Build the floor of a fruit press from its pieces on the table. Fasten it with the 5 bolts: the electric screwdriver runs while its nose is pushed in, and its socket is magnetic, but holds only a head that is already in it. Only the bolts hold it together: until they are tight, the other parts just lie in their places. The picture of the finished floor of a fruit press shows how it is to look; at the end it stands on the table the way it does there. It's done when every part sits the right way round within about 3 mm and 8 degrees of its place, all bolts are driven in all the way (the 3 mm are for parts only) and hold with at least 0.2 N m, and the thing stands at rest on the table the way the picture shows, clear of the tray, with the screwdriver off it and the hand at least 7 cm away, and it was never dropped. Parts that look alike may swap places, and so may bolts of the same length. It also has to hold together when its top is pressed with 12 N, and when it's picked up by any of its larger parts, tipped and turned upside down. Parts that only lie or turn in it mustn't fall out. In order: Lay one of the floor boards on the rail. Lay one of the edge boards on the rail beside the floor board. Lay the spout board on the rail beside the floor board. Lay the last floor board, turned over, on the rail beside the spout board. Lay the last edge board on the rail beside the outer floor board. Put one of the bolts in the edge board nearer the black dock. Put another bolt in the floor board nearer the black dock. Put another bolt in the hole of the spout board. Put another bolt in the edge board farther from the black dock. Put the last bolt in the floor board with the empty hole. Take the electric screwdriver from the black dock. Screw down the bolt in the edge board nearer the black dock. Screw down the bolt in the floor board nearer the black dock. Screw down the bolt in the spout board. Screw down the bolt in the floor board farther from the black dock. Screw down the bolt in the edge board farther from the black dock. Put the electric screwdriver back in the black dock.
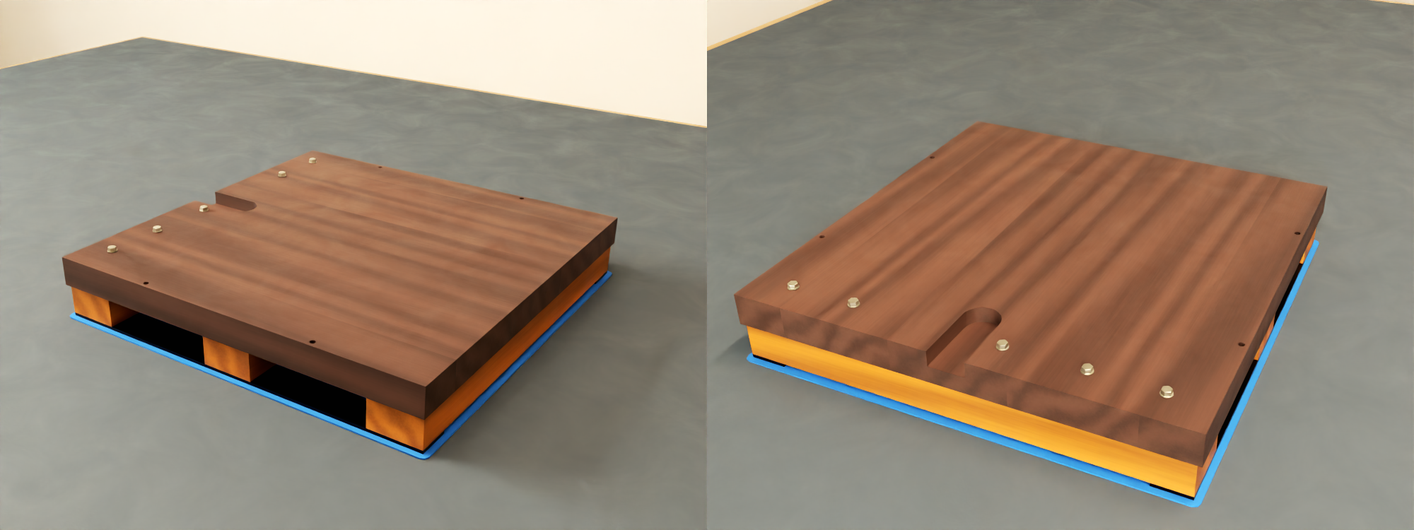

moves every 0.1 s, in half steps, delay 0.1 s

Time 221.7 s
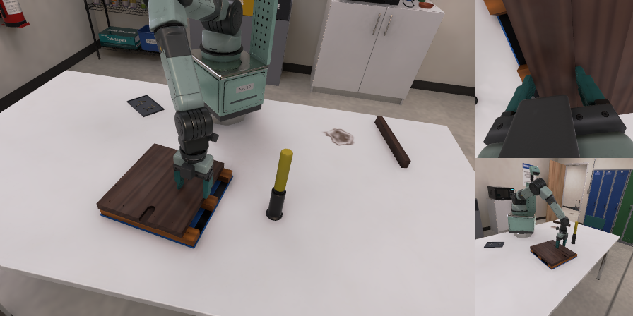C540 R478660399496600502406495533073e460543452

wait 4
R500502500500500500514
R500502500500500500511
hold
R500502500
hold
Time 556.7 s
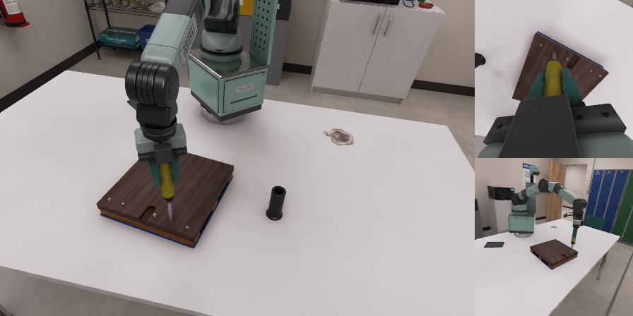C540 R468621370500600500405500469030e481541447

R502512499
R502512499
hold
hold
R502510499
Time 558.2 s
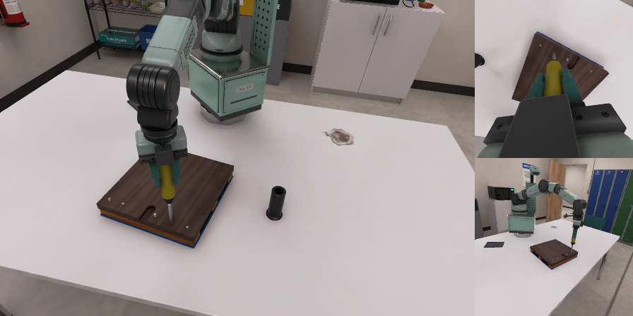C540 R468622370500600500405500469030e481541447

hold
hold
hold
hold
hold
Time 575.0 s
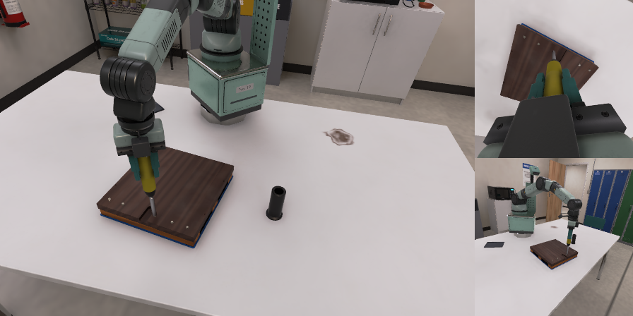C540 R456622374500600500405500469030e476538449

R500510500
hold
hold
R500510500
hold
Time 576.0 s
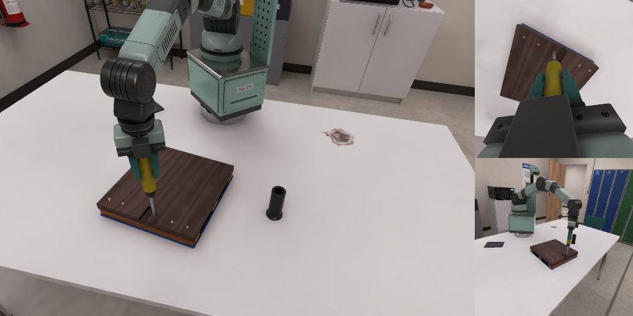C540 R456622374500600500405500469030e476538449

R502510499
hold
R500510500
hold
R500510500
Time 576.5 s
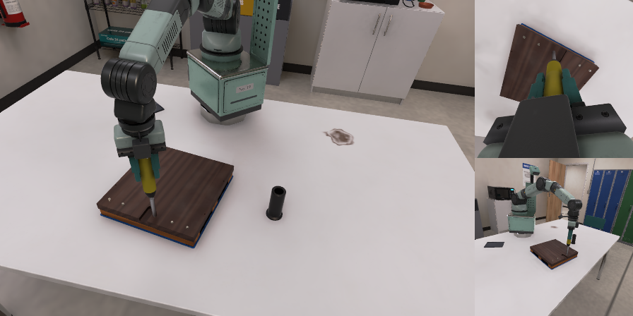C540 R456622374500600500405500469030e476538449

hold
R500510500
hold
R500510500
hold
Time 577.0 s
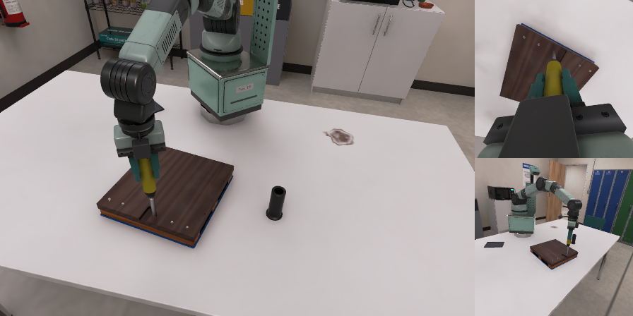C540 R456623374500600500405500469030e476538449

R500510500
hold
R500510500
hold
hold
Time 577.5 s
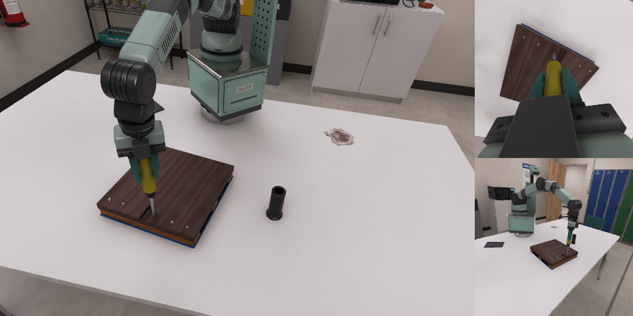C540 R456623374500600500405500469030e476538449

hold
hold
hold
R500510500
hold
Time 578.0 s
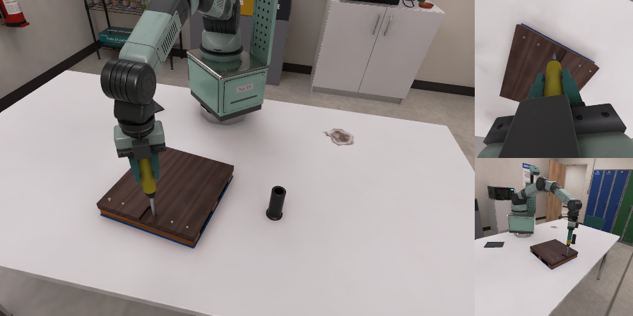C540 R456623374500600500405500469030e476539449

R500510500
R500510500
R500512500
hold
hold
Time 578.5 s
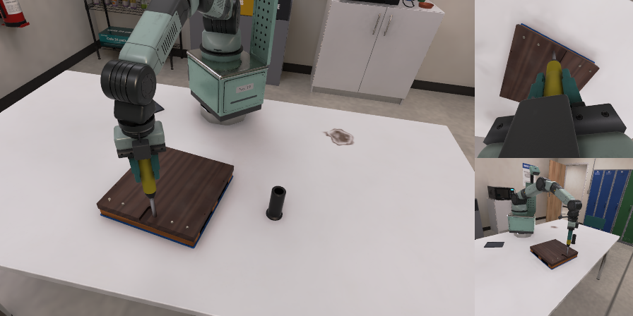C540 R456623374500600500405500469030e476539449

R503512501
hold
hold
R500512500
hold
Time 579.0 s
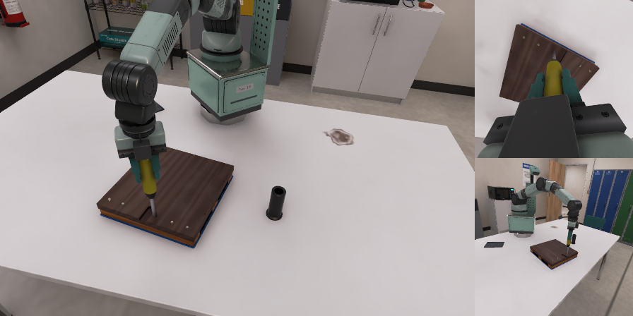C540 R456623374499600500405499469030e476539449

hold
hold
R500510500
hold
hold
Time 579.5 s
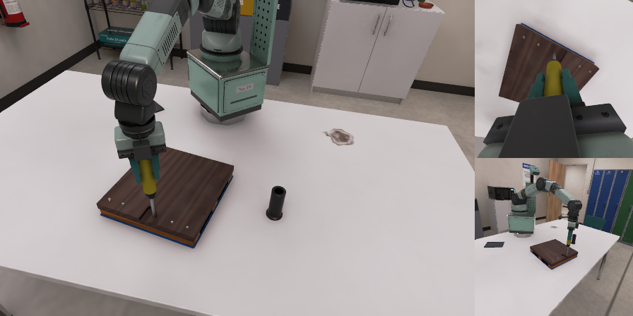C540 R456624374500600500405500469030e476539449

hold
hold
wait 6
R500508500
R502502499
R502496499
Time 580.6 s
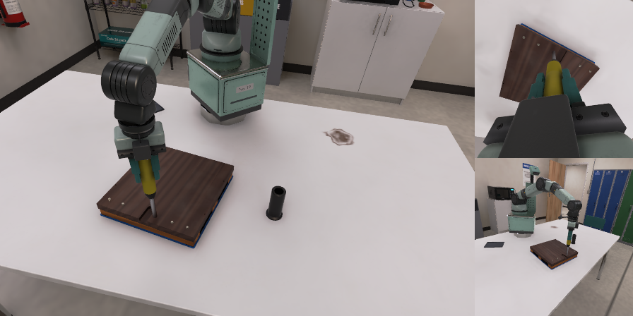C540 R456623374500600500405500469030e476539449

R502490499
R500480500
R496464500
R484462501
R463478509
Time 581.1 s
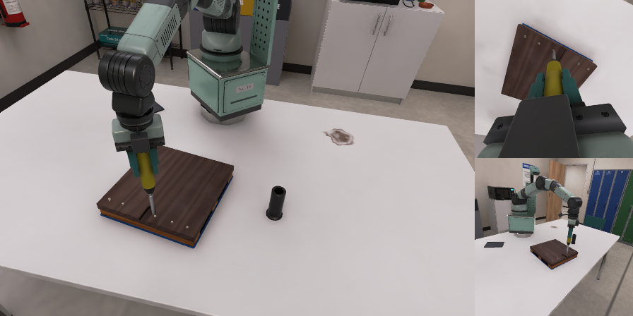C540 R454617374500600499405500469030e475536450

R444494516
R432500519
R433500518
R441498518
R455500514
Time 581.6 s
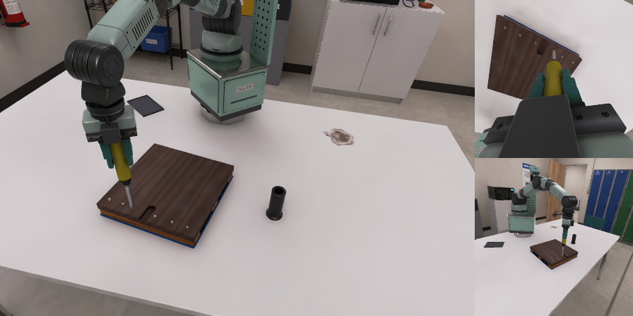C540 R438617379500600500405500469030e467536452

R472504508
R486508504
hold
hold
hold
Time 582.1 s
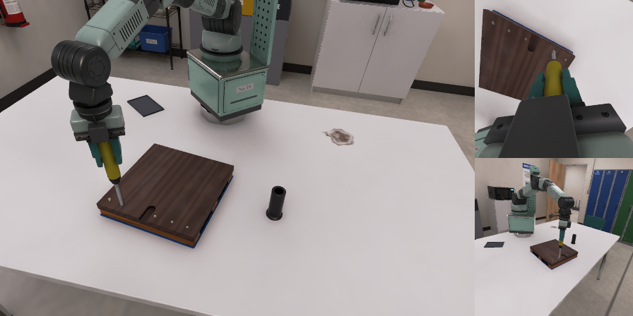C540 R434618380500600500405500469030e464537452

hold
hold
hold
R500498500500498500500
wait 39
R500500504
R497502511
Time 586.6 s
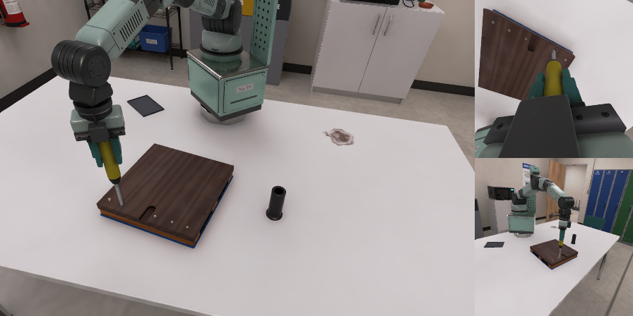C540 R434618380500600500405500469030e464537453

R496504512
R498506508
R499506503
R500504500
R500504500
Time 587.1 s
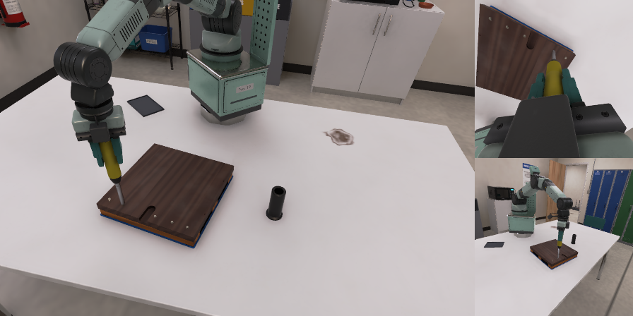C540 R433620382500600500405500469030e464536453

R500504500
R500506500
R501508502
hold
hold
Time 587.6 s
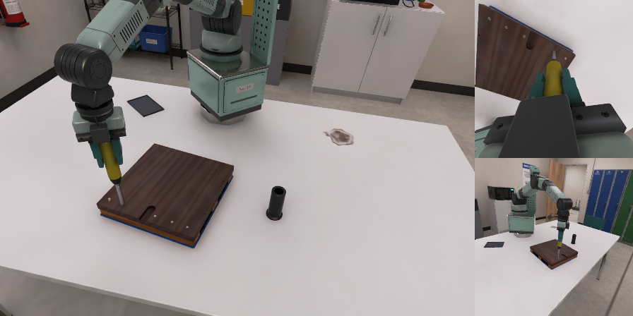C540 R433620382500600499405499469030e464536453

hold
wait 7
R501504502502484499500
R499502503502444499500
R499500503500420500500
R498500501500430500500
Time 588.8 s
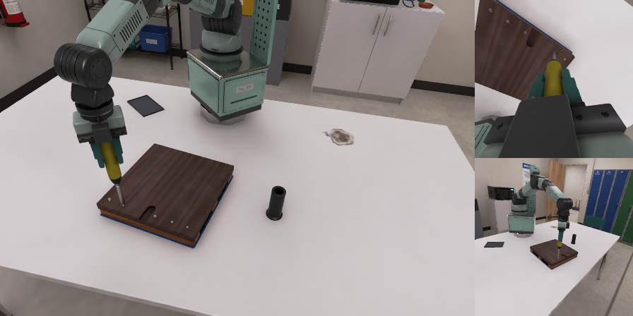C540 R433620382500600500417500445030e462536454

R499500498500460500500
R500498496500502500500
R500496496500542500500
R501498497498576501500
R502498499498596501500
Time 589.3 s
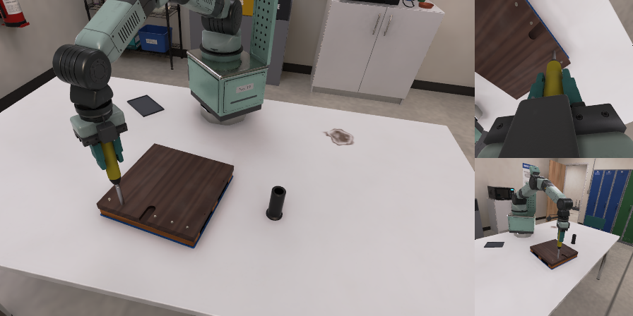C540 R433620382500600500418500443030e463537453

R503496501498602501500
R501496502497592499500e524500493
R498498501499570498500
R498498501500538500500
R500498500500498500500
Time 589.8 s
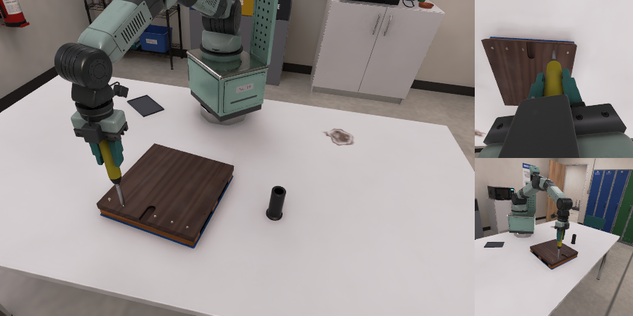C540 R433620382500600500402500518030e467536452

R500498500500458500500
R500500500500424500500
R499502498500420500500
R499502498499454498500
hold
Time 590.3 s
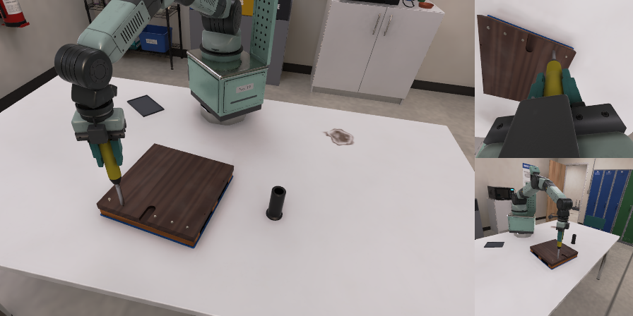C540 R433621382500600500405500470030e464537453

R502500499
R502500499
hold
hold
hold
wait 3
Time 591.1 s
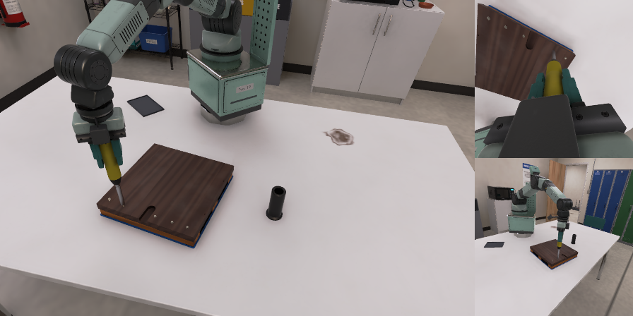C540 R433621382500600500405500469030e464536453

R500500500500500500500
hold
R500502500
R500506500
R500508500
R500510500
R500510500
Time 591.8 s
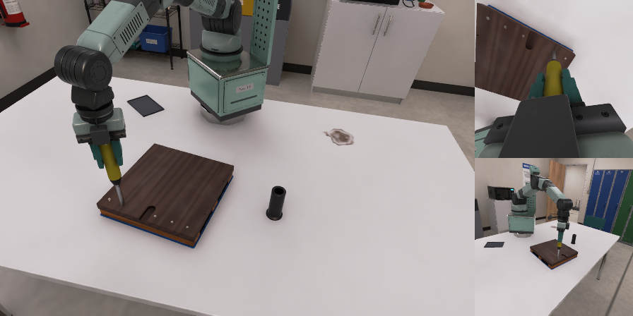C540 R433621382499600500405500469030e464537453

R500512500
hold
R501510502
hold
hold
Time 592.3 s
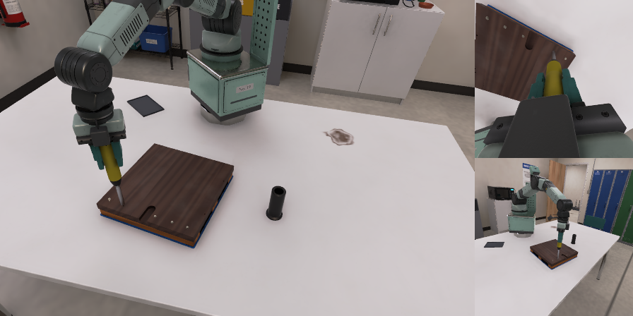C540 R433622382499600500405500469030e464537453

hold
hold
R500510500
hold
hold
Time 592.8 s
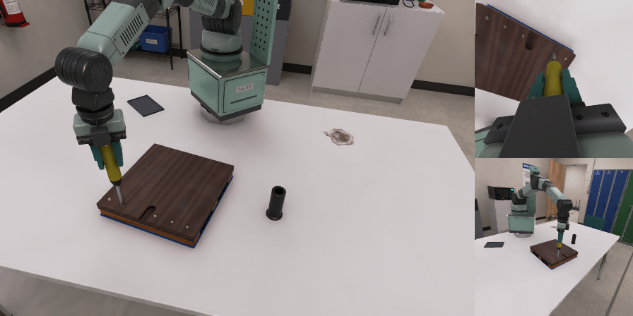C540 R433622382500600500405500469030e464537452

R499510503
hold
R500510500
hold
R500510500
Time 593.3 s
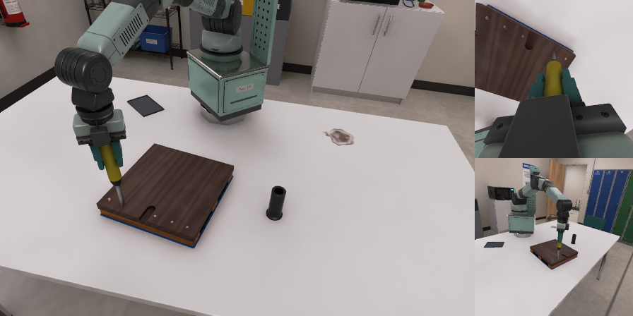C540 R433622382500600500405500469030e464537453

hold
R500510500
hold
hold
hold
